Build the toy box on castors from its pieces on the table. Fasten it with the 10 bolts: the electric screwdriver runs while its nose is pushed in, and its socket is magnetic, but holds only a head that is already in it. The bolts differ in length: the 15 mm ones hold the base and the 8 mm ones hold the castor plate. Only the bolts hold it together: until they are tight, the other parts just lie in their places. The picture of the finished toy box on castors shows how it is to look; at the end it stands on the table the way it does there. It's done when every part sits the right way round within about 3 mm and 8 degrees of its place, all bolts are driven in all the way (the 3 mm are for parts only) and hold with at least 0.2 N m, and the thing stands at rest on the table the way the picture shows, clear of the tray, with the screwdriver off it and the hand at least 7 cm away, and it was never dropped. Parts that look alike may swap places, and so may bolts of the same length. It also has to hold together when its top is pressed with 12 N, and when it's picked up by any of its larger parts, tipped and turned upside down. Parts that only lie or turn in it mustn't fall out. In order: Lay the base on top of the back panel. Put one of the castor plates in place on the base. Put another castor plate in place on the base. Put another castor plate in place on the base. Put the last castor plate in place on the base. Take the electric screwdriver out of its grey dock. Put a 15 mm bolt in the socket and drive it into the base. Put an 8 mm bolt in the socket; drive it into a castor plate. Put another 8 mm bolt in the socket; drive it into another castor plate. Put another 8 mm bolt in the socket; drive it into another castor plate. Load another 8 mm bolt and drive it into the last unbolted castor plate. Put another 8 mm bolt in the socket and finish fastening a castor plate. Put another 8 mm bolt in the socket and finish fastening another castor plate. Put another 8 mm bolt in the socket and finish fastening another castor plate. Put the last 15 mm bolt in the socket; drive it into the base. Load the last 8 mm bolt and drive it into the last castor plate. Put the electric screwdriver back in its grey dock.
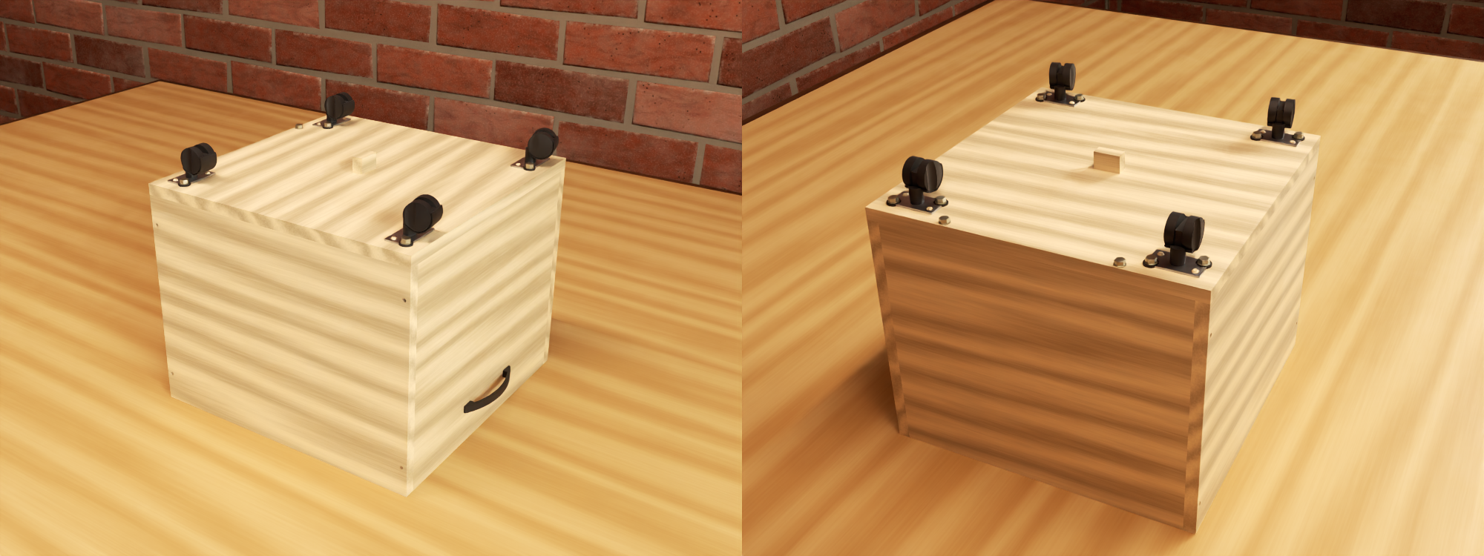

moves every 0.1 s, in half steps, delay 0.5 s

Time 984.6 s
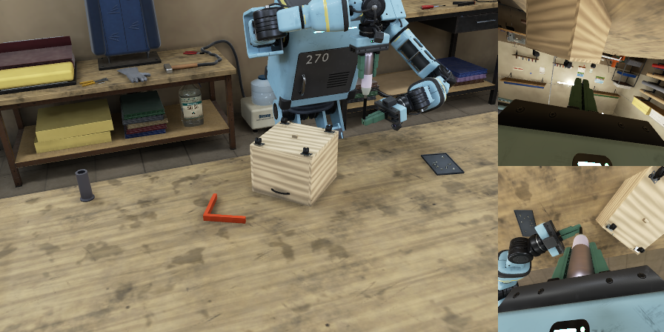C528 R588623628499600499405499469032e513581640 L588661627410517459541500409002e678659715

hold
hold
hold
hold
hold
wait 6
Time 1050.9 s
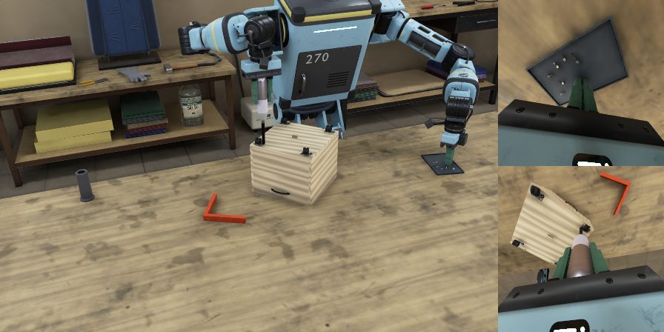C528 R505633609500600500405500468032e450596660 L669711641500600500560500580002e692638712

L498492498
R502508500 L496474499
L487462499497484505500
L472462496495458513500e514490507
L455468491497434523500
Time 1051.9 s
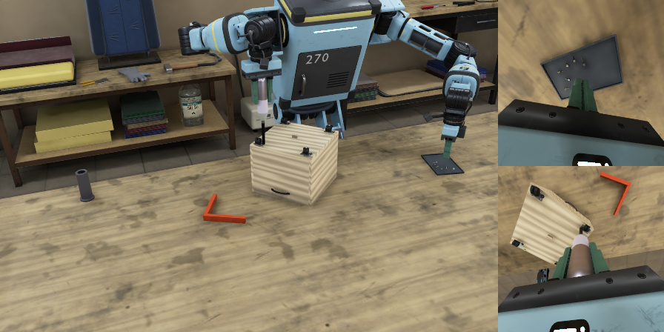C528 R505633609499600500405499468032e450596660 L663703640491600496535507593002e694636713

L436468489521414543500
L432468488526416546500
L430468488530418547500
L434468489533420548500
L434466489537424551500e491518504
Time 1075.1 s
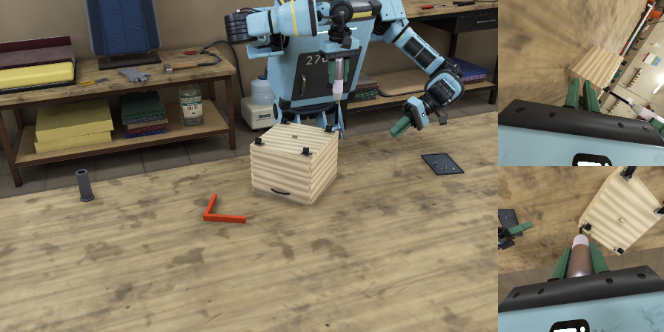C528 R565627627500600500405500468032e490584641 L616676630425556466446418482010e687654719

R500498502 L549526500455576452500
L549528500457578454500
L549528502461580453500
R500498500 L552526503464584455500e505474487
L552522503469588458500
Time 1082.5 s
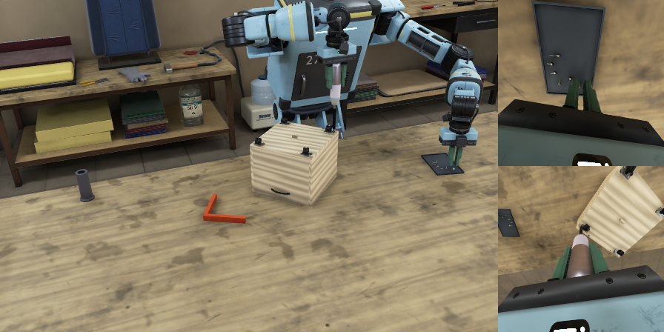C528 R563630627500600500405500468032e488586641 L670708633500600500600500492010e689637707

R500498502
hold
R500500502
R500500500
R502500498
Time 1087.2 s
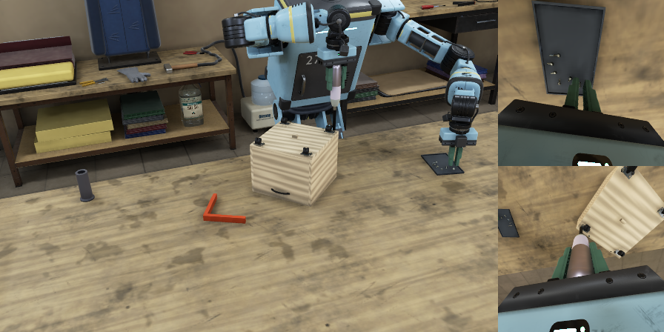C528 R563631627500600500405500468032e488587641 L670708633500600500600500492010e689637707

R500512500 L502508498
L500506498
L500506498
L500504500
L500504500
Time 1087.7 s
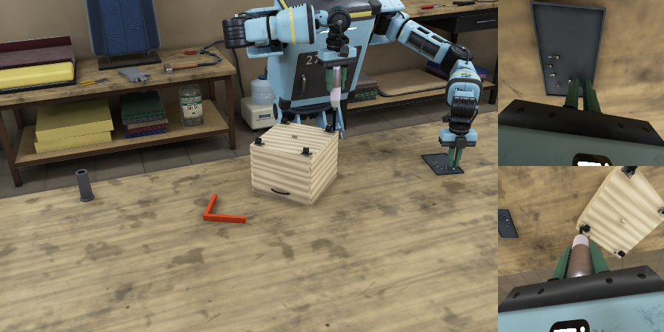C528 R564632627499600500405499468032e488587641 L670710634500600500600500492010e689638707

L500502500
R502510500
L500500500500500500497
hold
L500500498
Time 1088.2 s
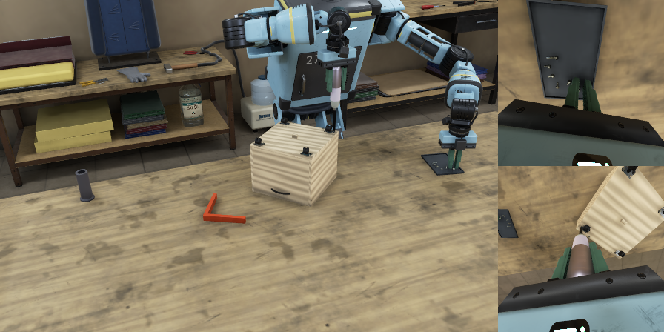C528 R563633627499600500405499468032e488587641 L670711634500600500600500492010e689638707

L500500498
hold
hold
R502506500
L500500498
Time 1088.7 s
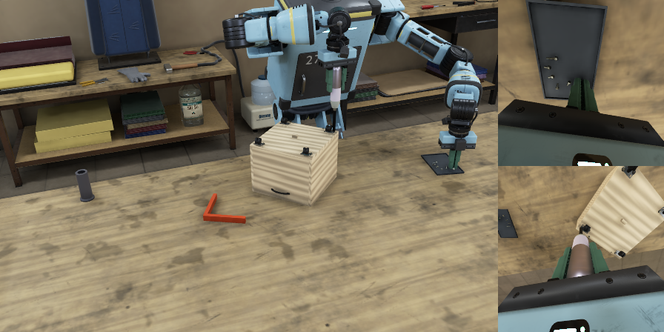C528 R564633627499600500405499468032e488587641 L670711634500600500600500492004e688638707

L499500496
R500508500 L499500494
L499500494
R500510500
L502500498
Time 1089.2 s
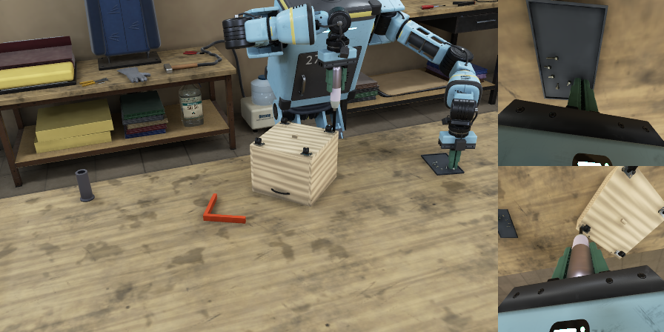C528 R564633627499600500405499468032e489587641 L670711634500600500600500492004e688638707

hold
R500508500
L500500500500500500495
hold
hold
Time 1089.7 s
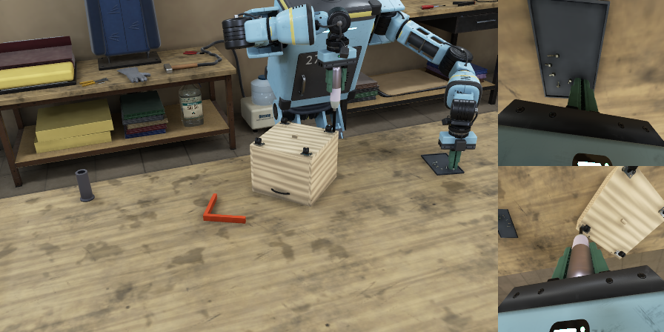C528 R563633627499600500405499468032e488587641 L670711633500600500600500492004e688638706

hold
hold
hold
hold
hold
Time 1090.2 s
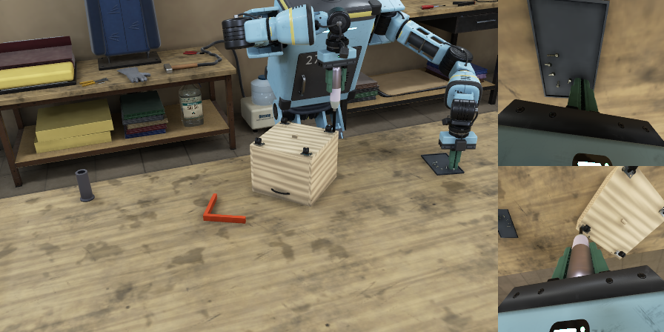C528 R563633627500600500405499468032e488587641 L670711633500600499600500492004e688638706

hold
hold
hold
hold
hold
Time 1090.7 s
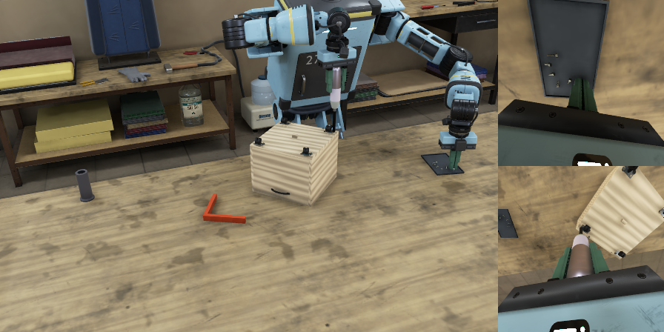C528 R563633627500600500405500468032e488588641 L670711633500600499600500492002e688638706

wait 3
L498488500
L496470499
L485464497499478506500
L471470498497446515500
L457476499498422521500
L450476496500410527500e507506515
L446474495504404530500
L444474496507404531500
R500506500 L442476496511404534500
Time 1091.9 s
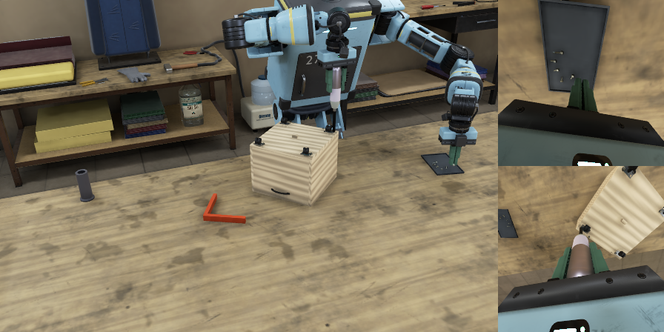C528 R563633627500600500405500468032e488588641 L667705633497600499600504504002e689637707

R498502498 L444472496516406536500
R498500498500498500500 L443470494522408538500
R500500498500494500500 L443470492525410540500e497512507
R500500500500494500500 L443472494529412541500
R500500500 L443472494533412542500
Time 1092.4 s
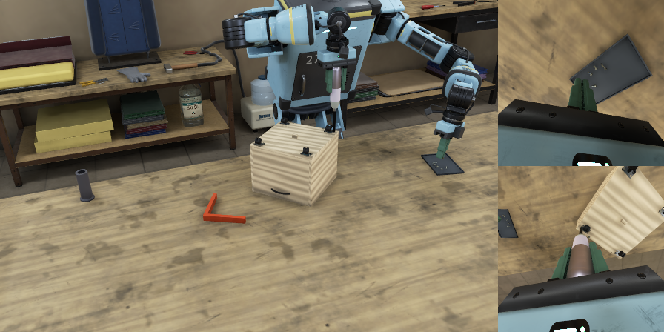C528 R563633627500600500405500468032e488587641 L653698632476596489558524578002e690641711

R500498498 L444474496538416545500
R500496498 L443472494539420547500
L444472496543422548500
R500492500 L445472499547424549500e493518508
R500490502 L447472499552428550500
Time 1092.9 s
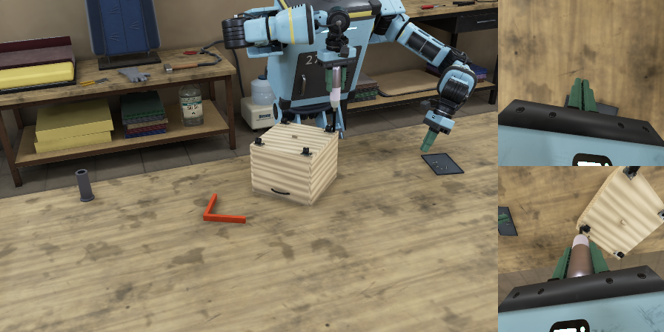C528 R563632627500600500406500465032e488587641 L638690630454587480472507596002e689645714

R500486502 L448472497554432552500
R500488500 L446470495557434555500
R500486500 L446470497559438557500
R502476502 L449470499563442556500
R506460501500502500500 L451470498565446558500
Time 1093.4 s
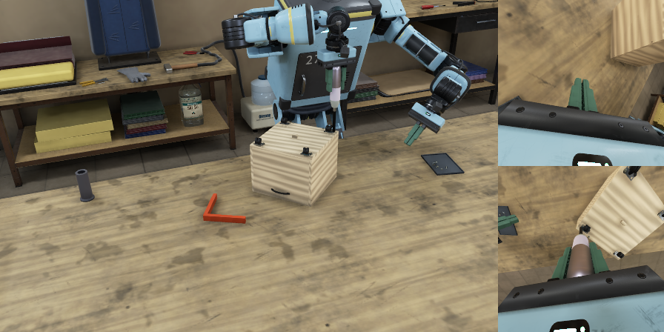C528 R563632627500600500406500465032e488587641 L623683629437572472425451545002e687651716

R514444499500504500500 L451472498567452557500e482520504
R526434499500506500500 L449472499568456559500
R555450501 L446470497570460561500
R587482504e583478497 L446470497572464560500
R591502505 L452472496572470558500e473522498
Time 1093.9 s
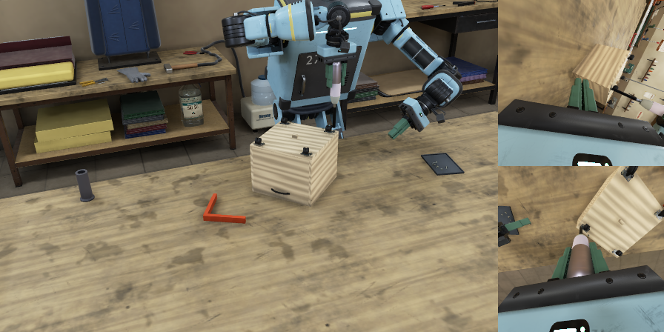C528 R564627627500600500406500466032e489584641 L609674628422553466458416466002e682658717

R574506503e569496500 L458474497567476553500
R549514500 L464486502554482544500e482524500
R531498500e528492504 L475476499535488529500
R515512501 L484500503524494517500e492514500
R506498501 L493488497511498512500
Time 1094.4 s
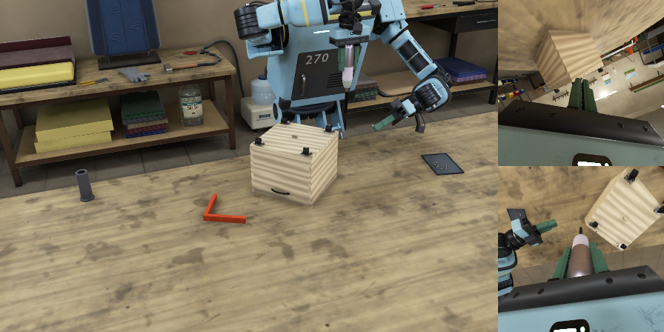C528 R578616627500600500405500468032e506578641 L594666627413530461521452415002e675663717

R500512500 L495504503508500507500
R498496500e497490503 L498494500503498503500
hold
R498500502 L500502500502500500500
L500502500
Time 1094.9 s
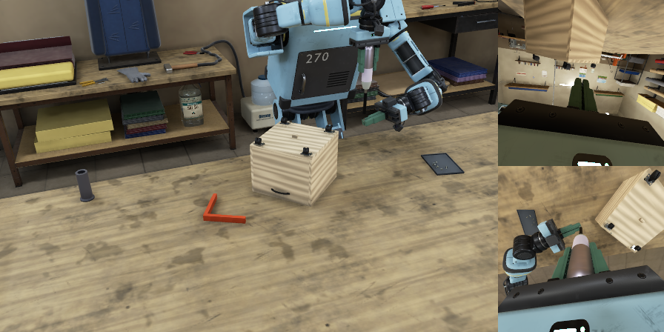C528 R588618627500600500405500468032e514580641 L588662627410518459541497409002e671667717

hold
hold
hold
hold
hold
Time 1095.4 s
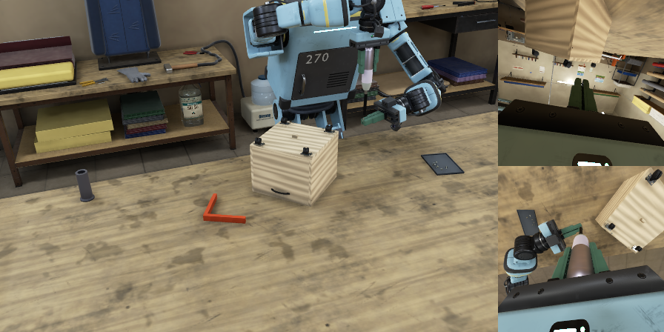C528 R588619628500600500405500468032e513579641 L587662627410516459541500409002e671667717

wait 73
R500500500
R498504500
R498506500
R498506500
R500506502
R500506502
R500506500
R500506498
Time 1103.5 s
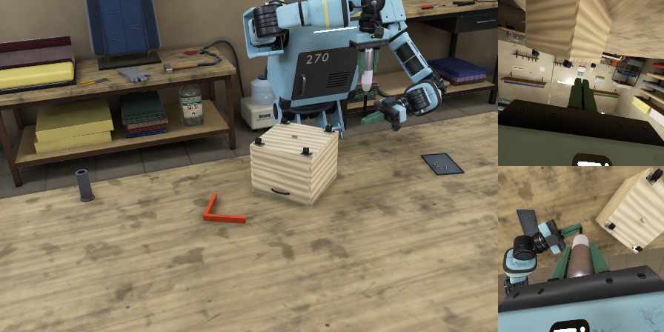C528 R588620628500600500405500468032e513580641 L587662627410517460541500409002e671667717

R500506500
R500508500
R498510500
R498512500
R498512500 L500492500
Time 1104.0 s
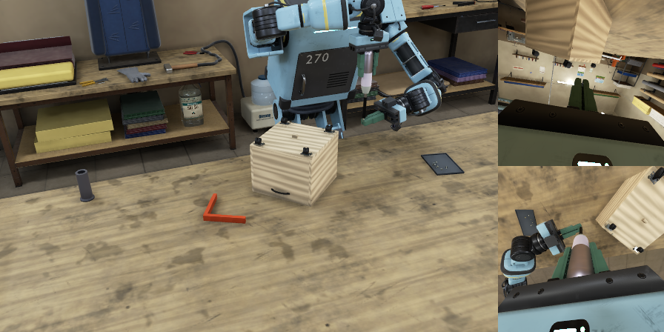C528 R588622628500600500405500468032e512581640 L587662627410517460541500409002e671667717

R500510502
hold
R502504502
R502500502
R502498502
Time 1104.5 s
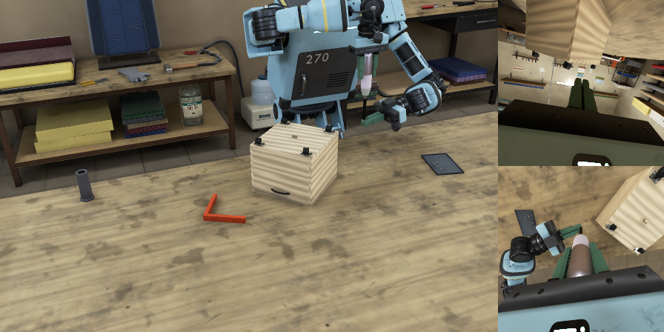C528 R587624628500600500405500468032e512581640 L587662627410518460541500409002e671666717

R500496502
R500498502
R500500502
L500500500500500502500
hold
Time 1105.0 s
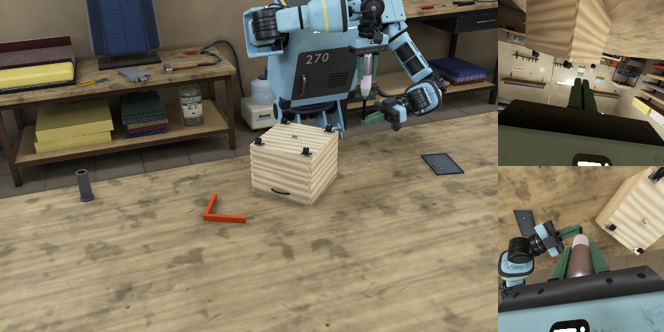C528 R587623628499600499405499468032e513581640 L587662627410517460541500409002e671666717

hold
hold
hold
hold
hold
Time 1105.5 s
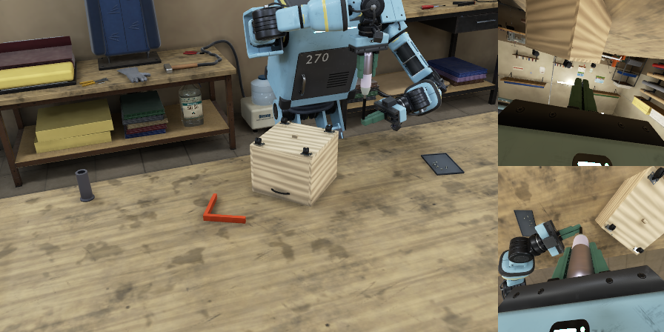C528 R587623628500600499405499468032e512581640 L587662627410516460541500409001e671667717

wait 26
L498500500500500500514
L498500500500500500510
hold
hold
hold
hold
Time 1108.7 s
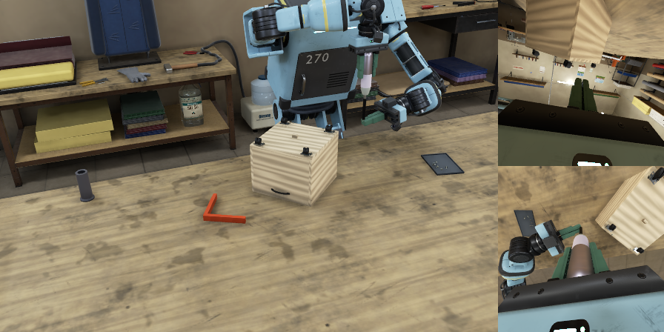C528 R587623628500600499405499468032e512581640 L587662627410516460541501409001e671667717

R500496500 L502500500
R500488500 L515504505
R498476500 L531508512498500498500
R483472508 L546518513482504483500
R464474514 L555532511461508461500
